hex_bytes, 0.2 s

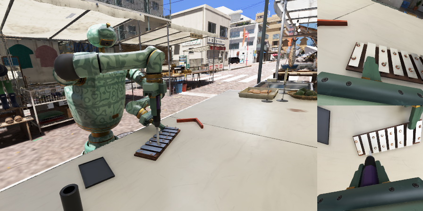R -21 190 638, 0 100 -1, 43 1 90, 29. L 1 342 835, 79 47 -39, -43 -1 -90, 0. Base. Camera 374, -1 25 97, 100 5 0

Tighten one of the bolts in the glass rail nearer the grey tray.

7DF8DD8017EF806815D50800800800800800800FFF800800800
